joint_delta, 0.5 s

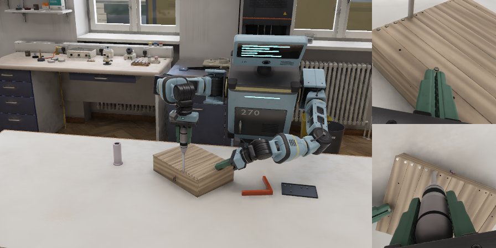R joints 136 44 -93 78 -82 99 39, 592 -319 989, 1 0 -100, -9 -100 0, 33. L joints 95 5 -69 70 -80 51 -50, 544 -175 857, -8 -86 -50, -100 9 0, 2. Torso joints 345. Base. Camera 2054 -68 1643, -92 -15 -37, -17 99 1

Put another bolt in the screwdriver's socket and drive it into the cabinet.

R509495505488507517495467 L500499495496496502502498
